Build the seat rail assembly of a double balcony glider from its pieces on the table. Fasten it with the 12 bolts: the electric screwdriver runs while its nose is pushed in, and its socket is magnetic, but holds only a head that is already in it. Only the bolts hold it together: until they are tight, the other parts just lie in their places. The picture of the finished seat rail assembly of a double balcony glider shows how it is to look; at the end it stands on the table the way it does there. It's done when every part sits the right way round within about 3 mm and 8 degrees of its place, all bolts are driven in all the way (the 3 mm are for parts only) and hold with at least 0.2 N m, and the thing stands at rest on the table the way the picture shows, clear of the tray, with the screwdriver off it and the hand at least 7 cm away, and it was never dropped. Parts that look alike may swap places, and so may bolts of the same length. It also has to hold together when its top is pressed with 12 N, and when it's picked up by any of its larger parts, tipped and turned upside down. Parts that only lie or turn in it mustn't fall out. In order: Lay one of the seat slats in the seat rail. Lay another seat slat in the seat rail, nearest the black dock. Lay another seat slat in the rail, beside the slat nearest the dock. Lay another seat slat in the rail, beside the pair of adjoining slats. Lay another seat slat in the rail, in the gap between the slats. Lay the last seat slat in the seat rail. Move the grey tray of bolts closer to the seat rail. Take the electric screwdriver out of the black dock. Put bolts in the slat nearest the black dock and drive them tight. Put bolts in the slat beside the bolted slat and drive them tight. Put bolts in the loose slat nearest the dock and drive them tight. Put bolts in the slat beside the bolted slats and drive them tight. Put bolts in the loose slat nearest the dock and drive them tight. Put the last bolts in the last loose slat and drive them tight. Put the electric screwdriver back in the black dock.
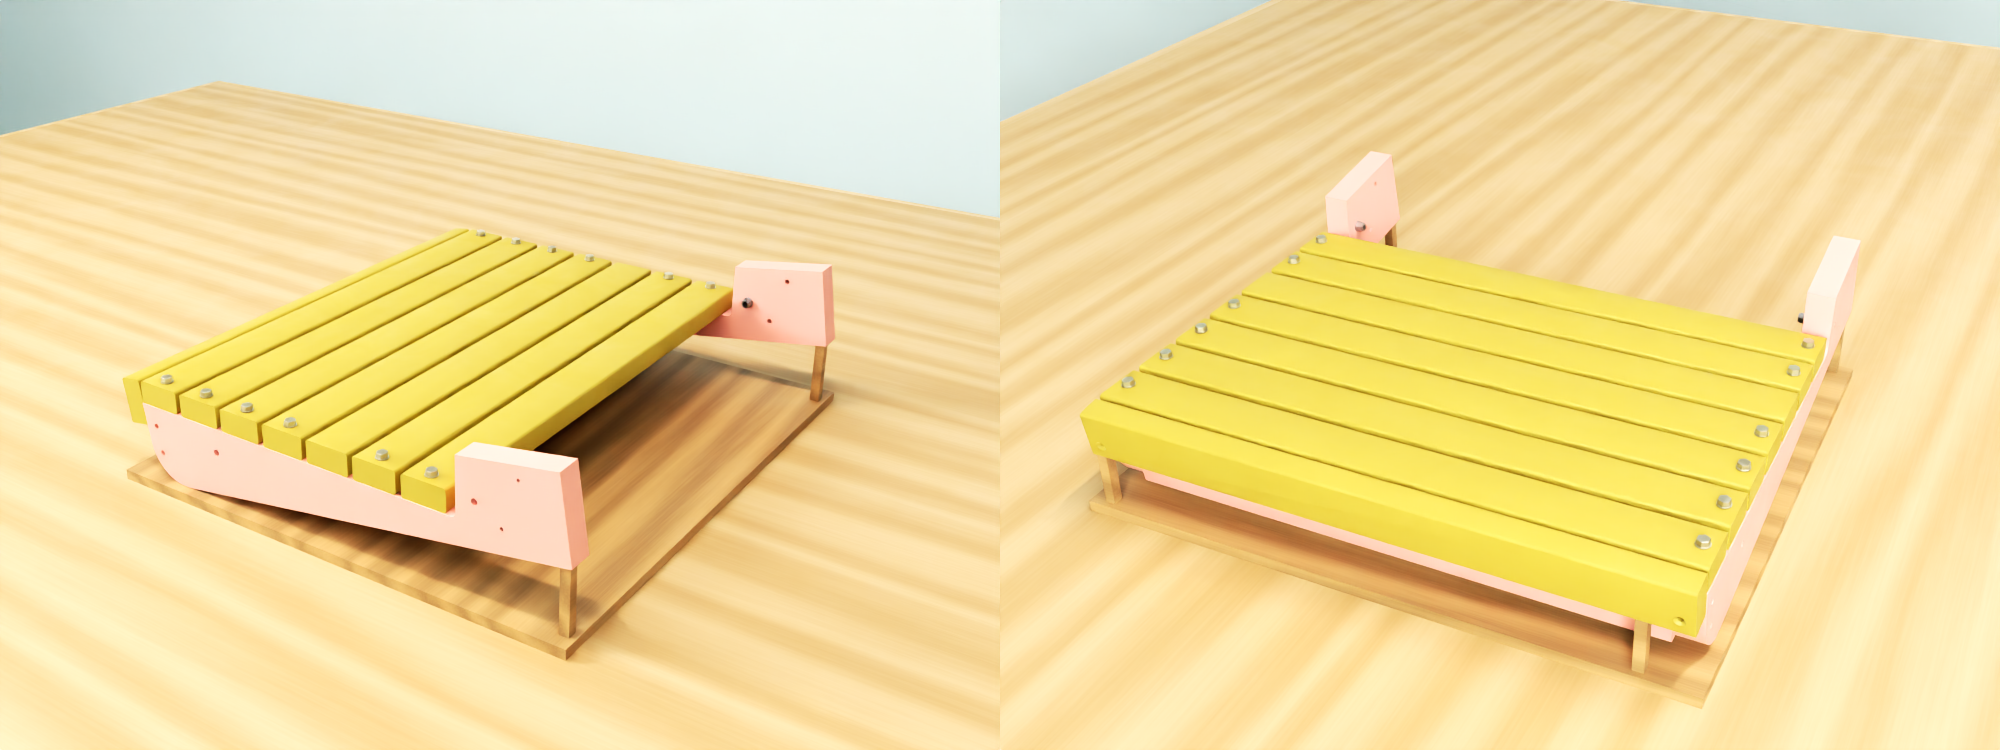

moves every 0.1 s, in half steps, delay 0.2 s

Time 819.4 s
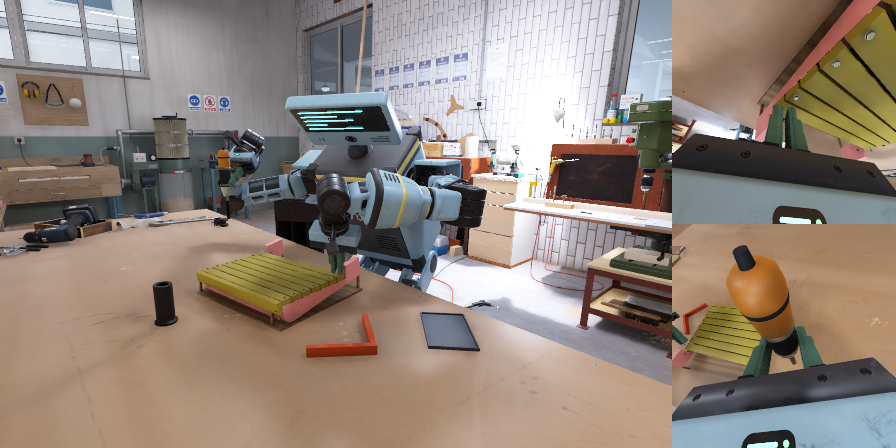C513 R415536539475557422405501531035e397558629 L500581472505591541404492528005e572540467

L500504500
L500500500
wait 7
L500498500
hold
hold
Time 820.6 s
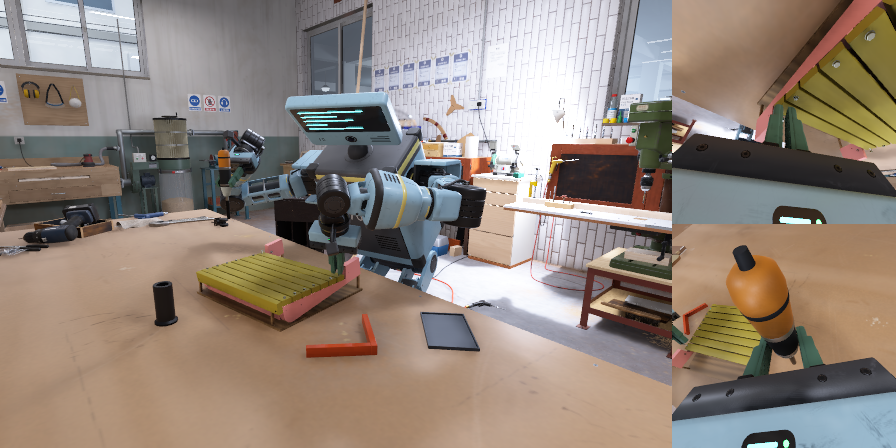C513 R415536539475557422405501531035e397558629 L499581472505591541404492528005e571540467

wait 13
L500498500
hold
L500500500
L500502500
L500504500
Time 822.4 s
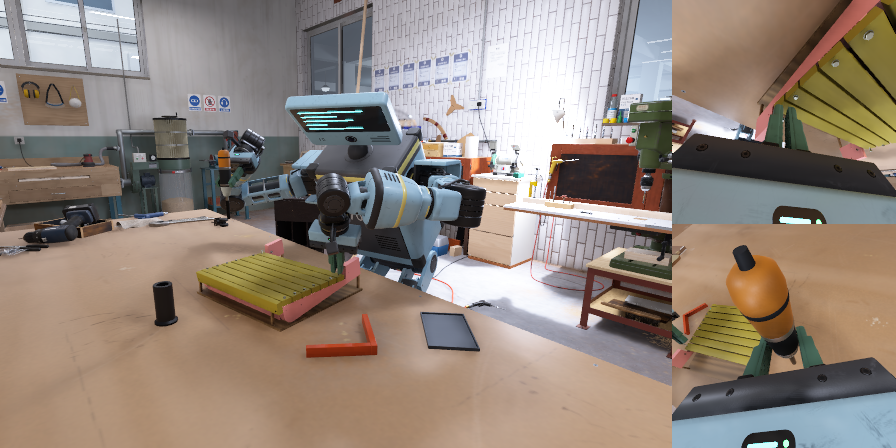C513 R415536540475557422405501531035e397558629 L499581472505591541404492528005e571540467

L502504501
hold
L500500500
hold
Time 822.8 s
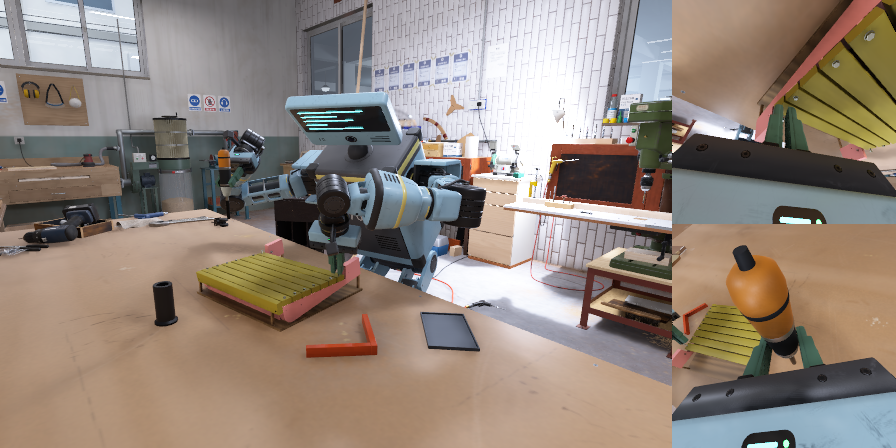C513 R415536540475557422405501531035e397558629 L499581472504591541404492528005e571540467

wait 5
L501498498
hold
hold
hold
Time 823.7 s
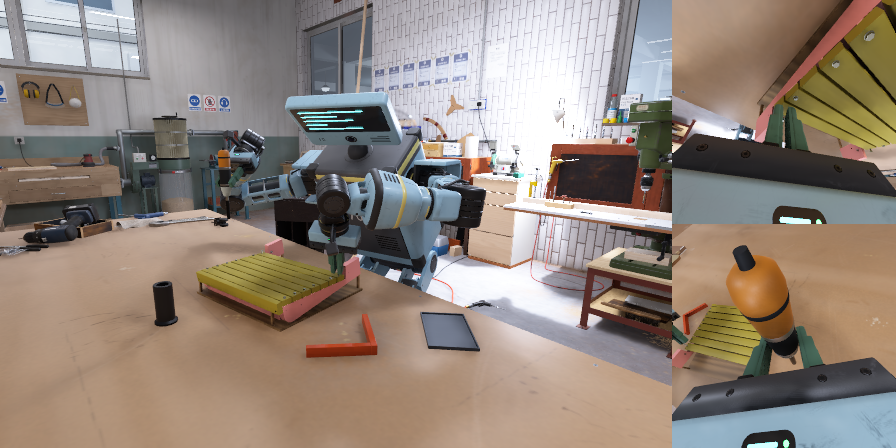C513 R415536539475557422405501531035e397558629 L499581472505591541404492528005e571540467

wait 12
L500500503
L499500504
hold
hold
L500502500
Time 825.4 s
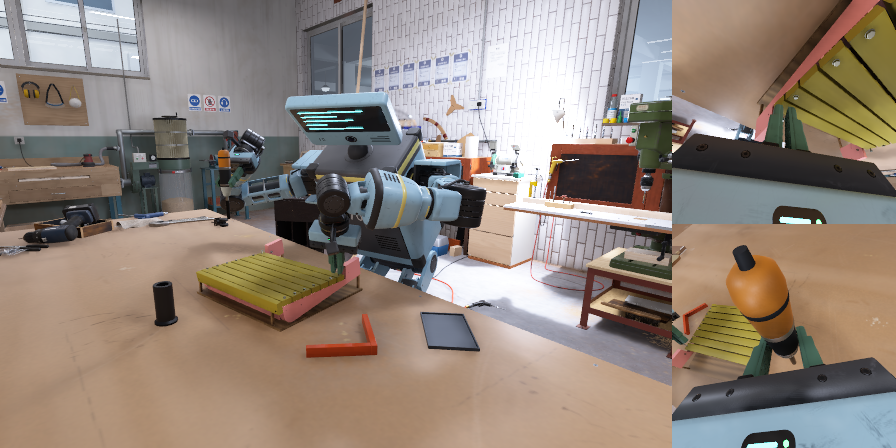C513 R415536540475557422405501531035e397558629 L499581472505591541404492528005e571540467

hold
L502502501
L502504501
hold
L500504500
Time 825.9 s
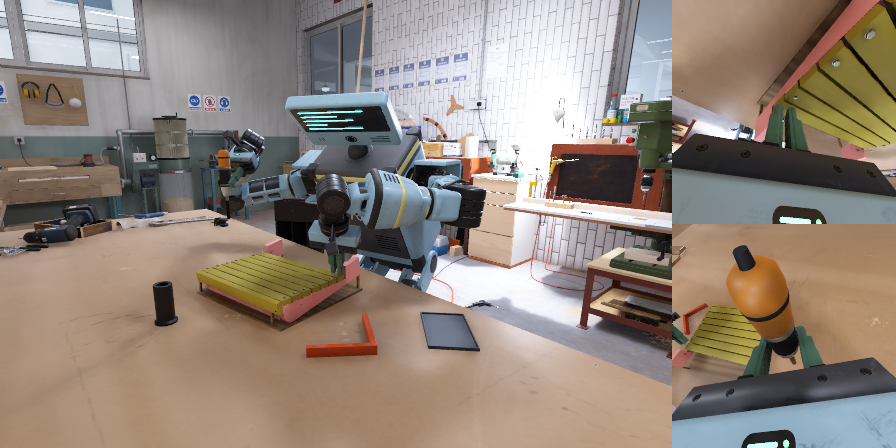C513 R415536540475557422405501531035e397558629 L499581472505591541404492528005e571540467

L500506500
L500508500
L500506500
L500504500
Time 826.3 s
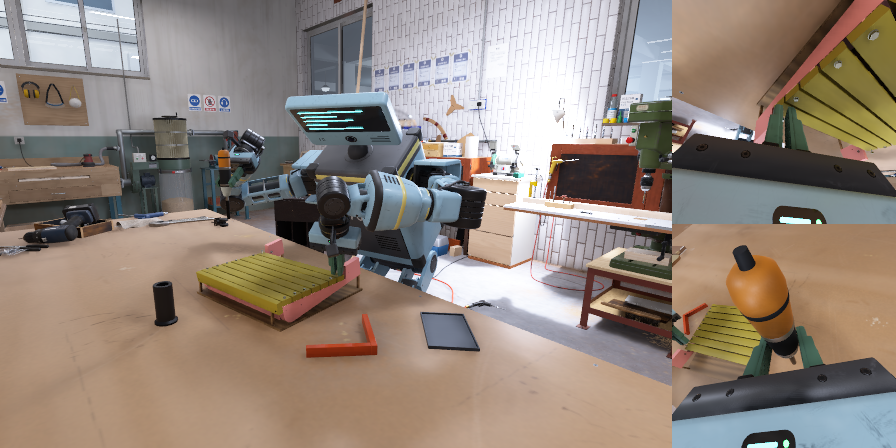C513 R415536540475557422405501531035e397558629 L499583472505591541404492528005e571541467

L502504501
hold
hold
hold
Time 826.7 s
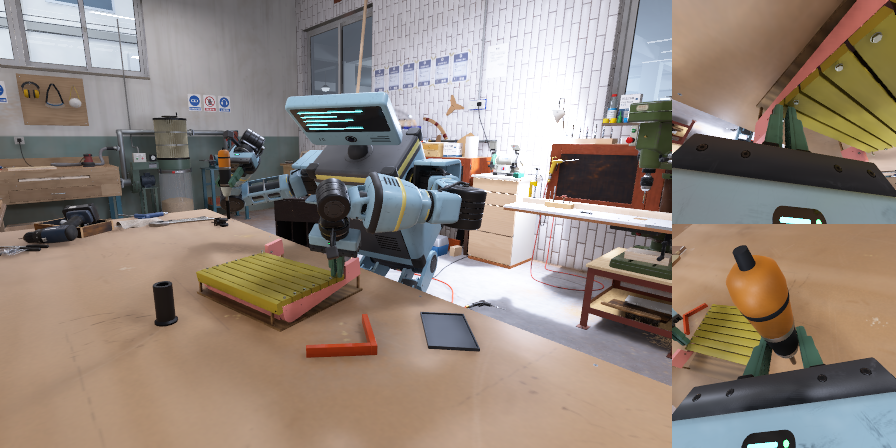C513 R415536539475557422405501531035e397558629 L499584473505591541404492528005e572541467

hold
hold
hold
hold
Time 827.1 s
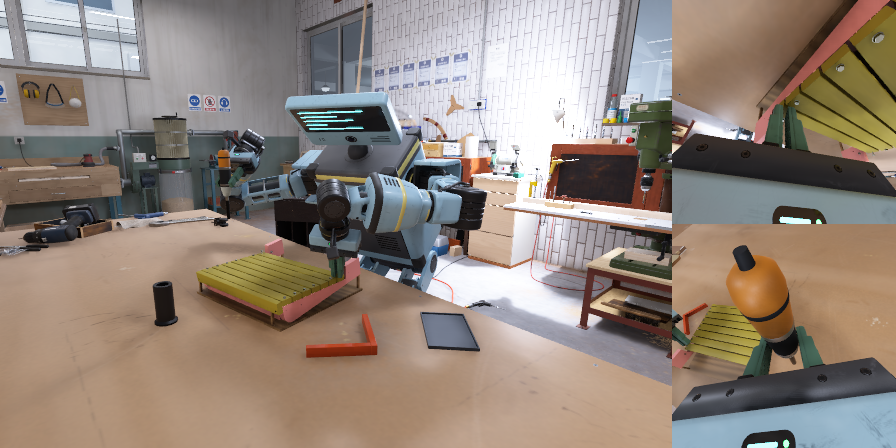C513 R415536539475557422405501531035e397558629 L499584473505591541404492528005e572541467

hold
hold
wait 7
L500500500500500500514
L500500500500500500506
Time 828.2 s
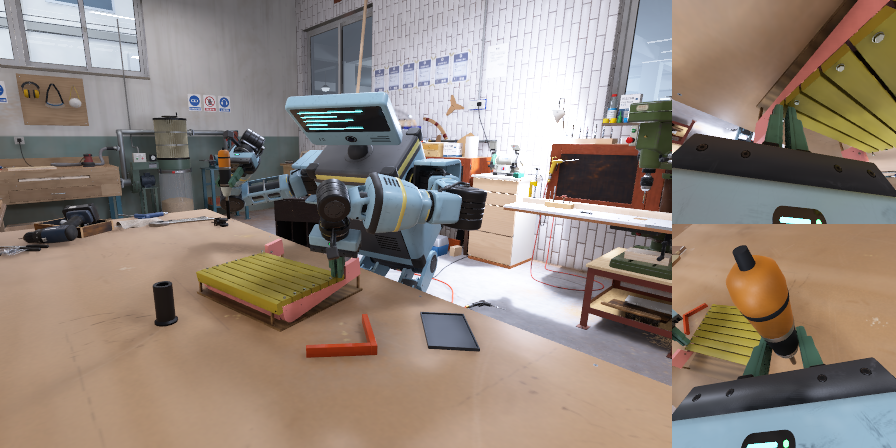C513 R415536539475557422405501531035e397558629 L499584473505591541404492528005e572541467

hold
hold
hold
hold
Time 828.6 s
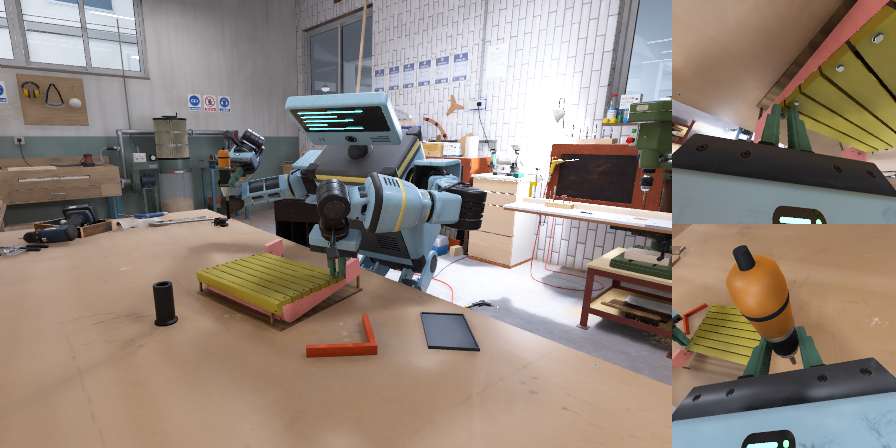C513 R415536539475557422405501531035e397558629 L499584473505591541404492528011e572541467

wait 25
R503496500 L502496501
R510490493500498500500 L502482501
R525486484500496500500 L504464498
R547490468499492502500 L512446494494500501500
R565498454499488502500 L528436486487500500500
R578506444499488502500 L554448476479500501500
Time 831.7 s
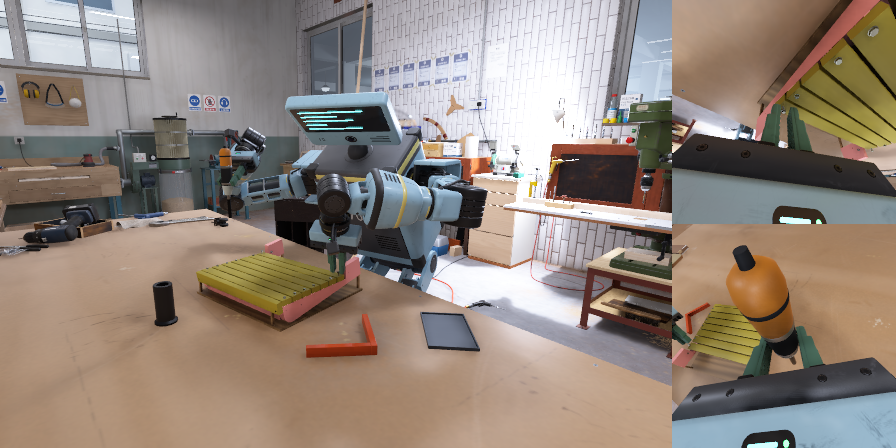C513 R418534537476557421404501530035e397557622 L500578472505591541404492528011e573538467

R583516440498488499500 L580466465472500504500
R585528445498486499500 L592488459468500506500
R577540456499488502500 L588502461466500504500
R559552469499490502500 L575512464470500502500
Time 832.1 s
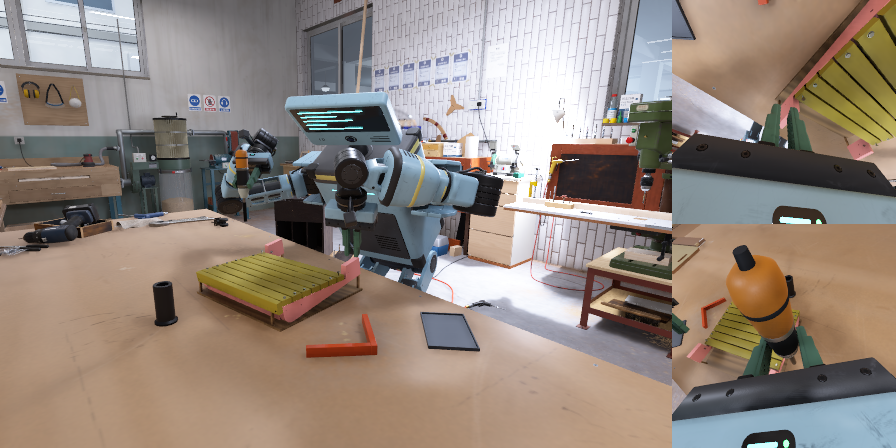C513 R435537525484557419402501520035e401558604 L513569466502597524404495529011e588533468

R536554482 L562516469476500502500
R518548493500496500500 L544514476483500502500
R506534499500498500500 L528510483489500501500e534498511
R498522503e499514514 L514506491493500500500
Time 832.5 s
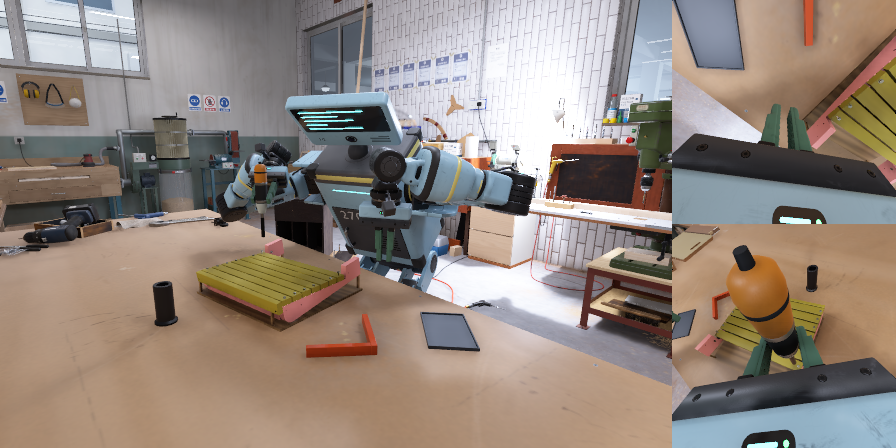C513 R447548519488556418401500515035e404565600 L529571459500600503405499530011e604535471

R498512503 Le506498502
R497510500e499508502
R498500499
R500508500
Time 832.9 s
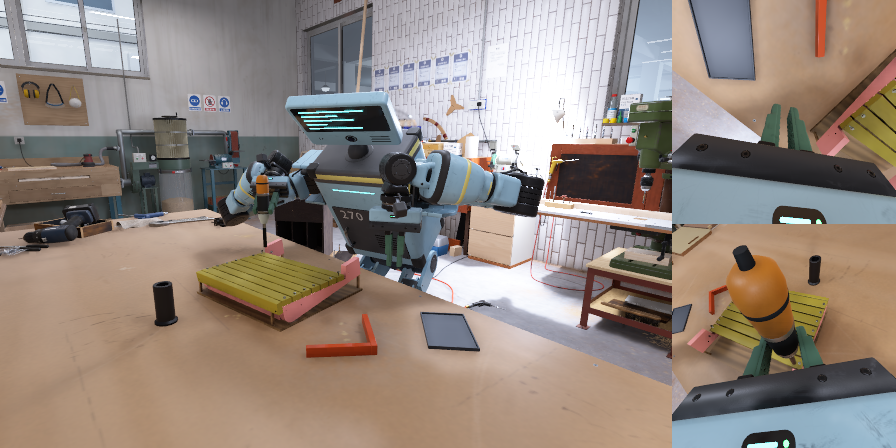C513 R446553519488556418401500514035e404567603 L531572457500600499405500530011e606534471

R502502501
R502504501
R502502501
hold
